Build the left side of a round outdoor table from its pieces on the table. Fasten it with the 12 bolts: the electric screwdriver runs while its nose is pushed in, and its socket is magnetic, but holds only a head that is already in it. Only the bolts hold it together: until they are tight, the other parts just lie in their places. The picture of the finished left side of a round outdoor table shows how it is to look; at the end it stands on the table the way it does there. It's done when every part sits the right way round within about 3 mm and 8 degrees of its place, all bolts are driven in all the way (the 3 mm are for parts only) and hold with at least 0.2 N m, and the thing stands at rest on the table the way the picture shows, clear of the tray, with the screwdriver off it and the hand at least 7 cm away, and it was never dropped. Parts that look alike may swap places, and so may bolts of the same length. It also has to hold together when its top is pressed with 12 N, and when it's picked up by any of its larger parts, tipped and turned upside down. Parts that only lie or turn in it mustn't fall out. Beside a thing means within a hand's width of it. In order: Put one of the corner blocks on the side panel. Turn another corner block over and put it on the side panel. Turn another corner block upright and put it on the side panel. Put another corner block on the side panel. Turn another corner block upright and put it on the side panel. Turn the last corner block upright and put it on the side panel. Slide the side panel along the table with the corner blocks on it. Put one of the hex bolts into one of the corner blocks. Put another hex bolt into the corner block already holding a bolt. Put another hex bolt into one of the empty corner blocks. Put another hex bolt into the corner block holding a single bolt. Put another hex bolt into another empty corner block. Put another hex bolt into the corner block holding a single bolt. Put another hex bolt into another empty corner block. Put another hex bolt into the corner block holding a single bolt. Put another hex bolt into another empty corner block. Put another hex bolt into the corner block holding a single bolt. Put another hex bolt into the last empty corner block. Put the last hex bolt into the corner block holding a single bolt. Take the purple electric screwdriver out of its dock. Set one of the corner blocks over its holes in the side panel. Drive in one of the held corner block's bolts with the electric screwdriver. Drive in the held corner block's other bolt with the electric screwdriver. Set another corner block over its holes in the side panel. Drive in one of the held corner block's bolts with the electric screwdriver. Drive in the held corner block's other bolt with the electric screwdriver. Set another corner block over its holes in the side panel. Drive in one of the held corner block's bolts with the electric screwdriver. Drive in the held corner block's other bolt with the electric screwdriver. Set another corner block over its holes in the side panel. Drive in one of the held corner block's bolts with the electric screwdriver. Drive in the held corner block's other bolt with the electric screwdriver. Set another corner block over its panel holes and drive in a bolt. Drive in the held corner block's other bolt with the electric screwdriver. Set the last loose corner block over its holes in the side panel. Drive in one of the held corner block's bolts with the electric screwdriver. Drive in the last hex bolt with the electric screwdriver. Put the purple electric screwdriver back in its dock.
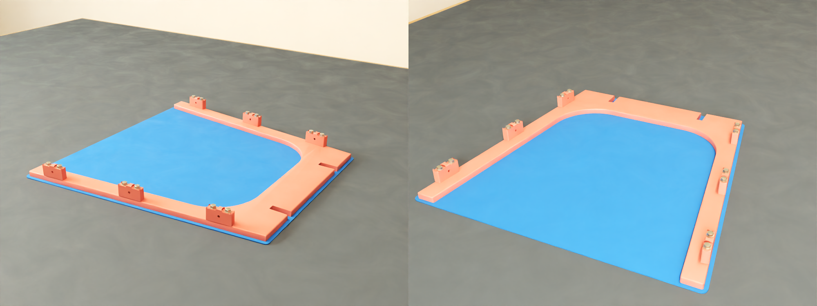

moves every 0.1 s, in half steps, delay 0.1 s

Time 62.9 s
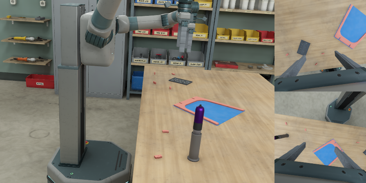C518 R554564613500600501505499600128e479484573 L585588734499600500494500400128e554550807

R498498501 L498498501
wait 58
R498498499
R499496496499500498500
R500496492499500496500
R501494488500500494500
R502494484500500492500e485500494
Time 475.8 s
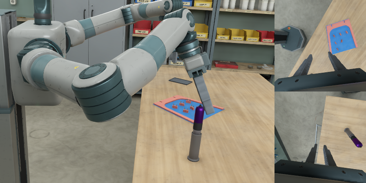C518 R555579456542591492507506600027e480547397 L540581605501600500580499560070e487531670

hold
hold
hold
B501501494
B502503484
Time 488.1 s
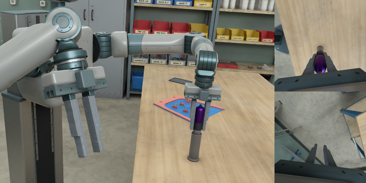C518 R477579388527591467569506572029e392565390 L562622513500600500600500494034e566553598

R535516555519514493500e516478500 L499476502
R550522575528518489500e527472501 L499464502e499484498
R563530598537522487500e533468501 L498452501
R570534610543526487500e543478501 L498444501e497486497
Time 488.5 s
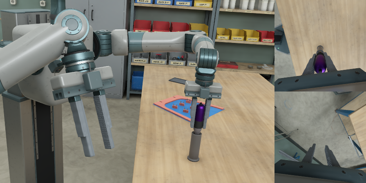C518 R482582396528592473574497567041e394561390 L562619513500600500600500494034e566551598

R576532618547530488500 L499430502
R577536622549530488500 L497428503
R581534623548530490500 L498418501
R579536624548530492500e576532510 L498416501
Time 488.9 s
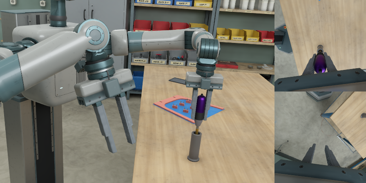C518 R494588414531595492583477551041e402560390 L562609513500600500600500494034e565547598

R579536624549530496500 L500414500e490456491
R577534622548530498500 L501412502
R577534622550530499500 L501410502
R577534622549530501500 L499410502
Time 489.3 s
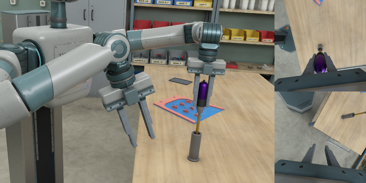C518 R508594434534593512589464527041e415565392 L562596513500600500600500494034e564540597

R577532622551530503500e572548525 L494418500500506500500
R578532620550528505500 L488428499500512500500
R576530620549528509500 L476452496500526500500
R576532620549526511500 L465480491500538500500
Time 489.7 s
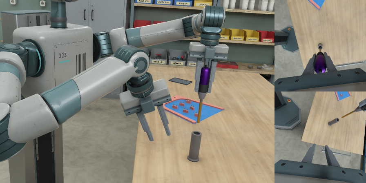C518 R521600454536588532592462501041e427573396 L562582512500600500600500491034e562533596

R576532618548526513500 L452510487500554500500
R576532618550524513500 L443532483500566500500
R574530617550524515500 L437544481499576502500
R572528617549522517500 L435548481499576502500
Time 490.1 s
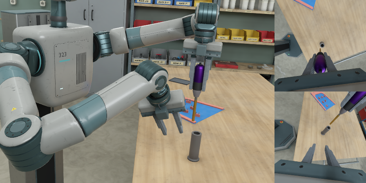C518 R534605474535579550593473477041e440582403 L555582510500600500594500465034e562533593

R570526610545520516500 L443544483499570502500
R564524600541518517500 L450538487500558500500
R551518580532514513500 L463526490500542500500
R536512557522510510500 L475516493500528500500
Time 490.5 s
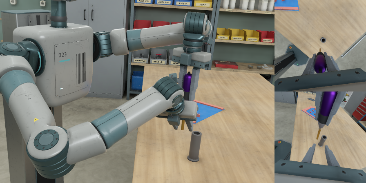C518 R546610492534567566592491461041e451593413 L546590507500600500572500430034e563539589

R520506532513506506500 L486506496
R509502515
hold
L496496501
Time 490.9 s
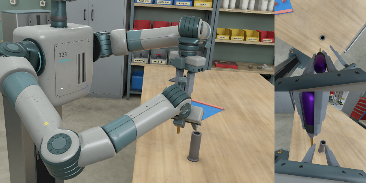C518 R551612500534562571590500457041e455597418 L543593506500600500562500422034e564540587

hold
R498498501
B500501500
B498505500
B495511500
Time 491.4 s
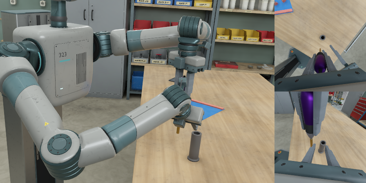C518 R551612500534562571590500457041e455597418 L543593507500600500562500422034e564540587

B491519500
B488527500
B486534500
B483540500
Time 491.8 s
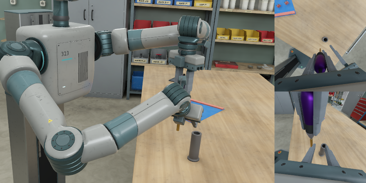C518 R552612508534562571590500457041e456597426 L544593514500600500562501422034e565540596

B480545500
B478550499
B476554500
B475559500
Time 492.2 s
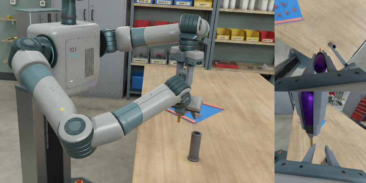C518 R556612528534562571590500457041e460597447 L547593535500600500562500422034e569540616

B473562500
B472564500
B472565500
B472566499
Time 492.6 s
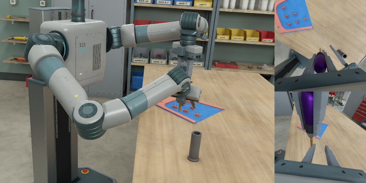C518 R561612557534562571590500457041e465597475 L552593564499600500562500422034e573540644

L498498499500502500500 B472565499
B472564500
B473562500
B474559500
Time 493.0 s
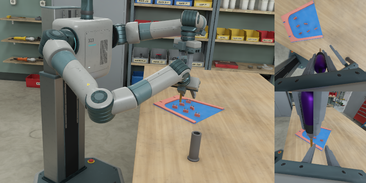C518 R566612587534562571590500456041e470597505 L558593594499600500562500421034e579541675

B476555500
B478551500
B480546500
B482540500
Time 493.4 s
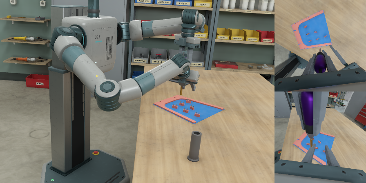C518 R570612614534562571590500456041e474597532 L562593620499600500562500421034e583541701

B485533500
B488527500
L497496497 B491520500
B495513500
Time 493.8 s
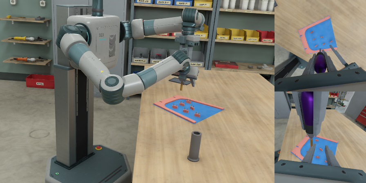C518 R573612630534562570590500456041e477597548 L565593637499600500562500421034e586541717

hold
hold
hold
hold
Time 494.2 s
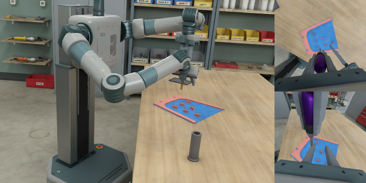C518 R574612633534562571590500456041e478597551 L566593640499600500562500421034e587541720

hold
hold
hold
hold
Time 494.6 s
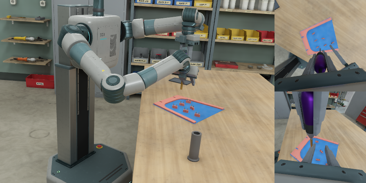C518 R574612633534562571590500456041e478597551 L566593640499600500562500421034e587541720

hold
hold
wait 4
R498502501
R498514501 L496496501
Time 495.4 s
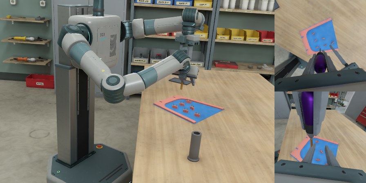C518 R574612633534562571590500456041e478597551 L566593640499600500562500421034e587541720

R498534501
R496560501
R496584501 L496496501500498500500
R496604501
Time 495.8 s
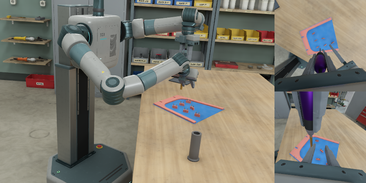C518 R574617633534562571590500456041e477600552 L565593640499600500562500421034e587541720

R498610501501500498500
R498602501
R496584501
R496560501
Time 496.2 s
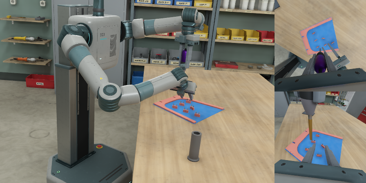C518 R574635633534561571590500457041e473609554 L565593640499600500562501422034e587541720

R496538501
R498520501
hold
L498496501
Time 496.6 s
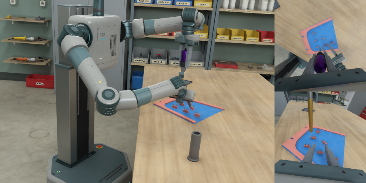C518 R573643633534561571590500457041e471614556 L565593640499600500562501422034e587541720

hold
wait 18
R498502499
R501508498500502500496
R501516496
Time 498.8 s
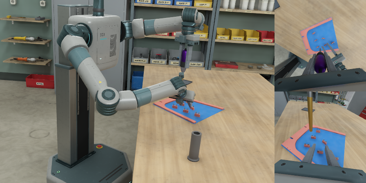C518 R573644633535562571590500456041e471614556 L565593640499600500562501422034e587541720

R503524497
R501526496500502500500
R501526498
R501520498
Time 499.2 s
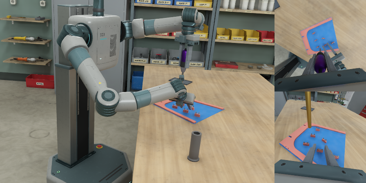C518 R574647633535562571590500456037e471615557 L565593640499600500562501422034e587541720

R500514500
R498508501
hold
hold
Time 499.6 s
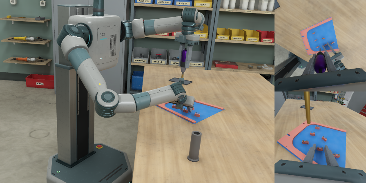C518 R574650632535562570589500455037e470617557 L565593640499600500562501422034e587541720

R498498499
R498498499500500500463
hold
hold
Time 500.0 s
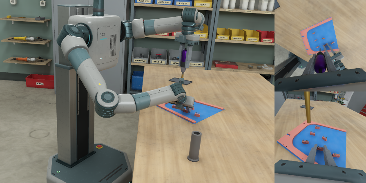C518 R574651632535562570589500455028e470617557 L565593640499600500562501422034e587541720

hold
hold
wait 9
R498494501
R498490501
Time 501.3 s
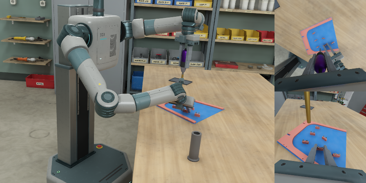C518 R574651632535562570589500455028e470617557 L565593640499600500562501422034e587541720

R498478499
R496466499500502500500
R488456497500508500500
R475452493500518500500
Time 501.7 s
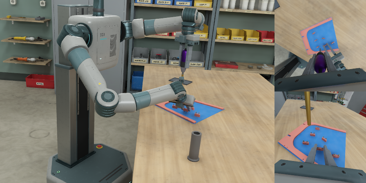C518 R574648632536562570589500455028e470616557 L565593640499600500562501422034e587541720

R454460486498532499500
R435470479500546500500
R428484477500550500500
R428494477502550499500
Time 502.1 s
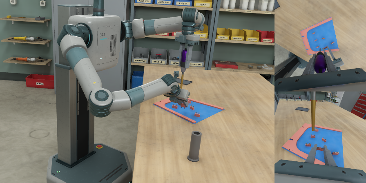C518 R568642630546563563581499441028e462614550 L565593640499600500562501422034e587541720

R445502481502540499500
R462504488502528499500
R479504494
R490502497
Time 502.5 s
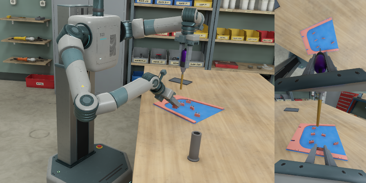C518 R559642626561562550564499423028e449619547 L565593640499600500562500422034e587541720

hold
hold
hold
hold
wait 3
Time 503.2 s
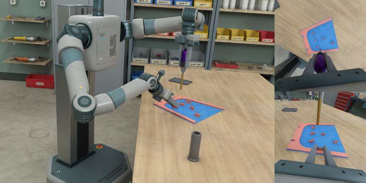C518 R558642626562561549562500422028e447619547 L565593640499600500562501422034e587541720

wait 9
R498500501 L495498497
R498506501 L489500487
R498514501 L481506472
R498520501 L469512454
R498522501 L461520444
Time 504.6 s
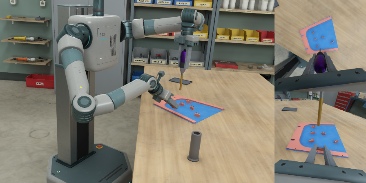C518 R557644626562562549562500422028e447620547 L563594637499600500562501422034e587541718

R498522501 L460528442
R498520501 L467536452499502498500
R498516501 L477544469
R499514502 L488548484
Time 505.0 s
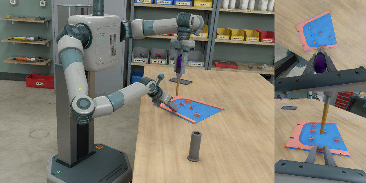C518 R557647626562561549562500422028e446622548 L558599628500600500562500421034e585543708

R499510502 L495552497
R499508502 L498548501
L499540502
L499526502
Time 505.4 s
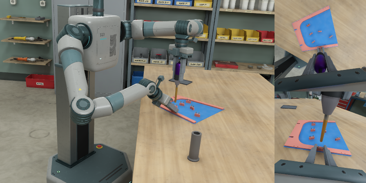C518 R557649626562561549562500422028e445623548 L557608626500600500562500421034e585548706

R499504502 L499514502
hold
hold
L499496502
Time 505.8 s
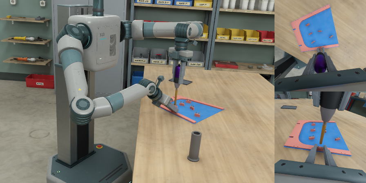C518 R557649626562561549562500422028e445623548 L557611626500600500562500421034e586550706

hold
hold
hold
hold
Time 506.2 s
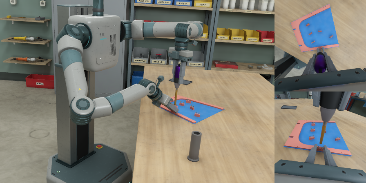C518 R557649626562561549562500422028e445623548 L557611626500600500562500421034e586550706

hold
hold
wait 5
L499500498
L498502493
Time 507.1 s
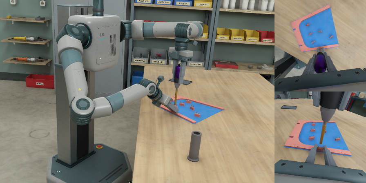C518 R557649626562561549562500422028e445623548 L557611626500600500562500421034e586550706

L499508487
L500510485
L499510487
L500506492
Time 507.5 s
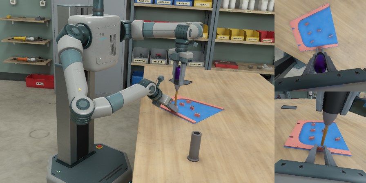C518 R557649626562561549562500422028e445623548 L557613624500600500562500421034e585551704

R498502501
L500500500
hold
hold
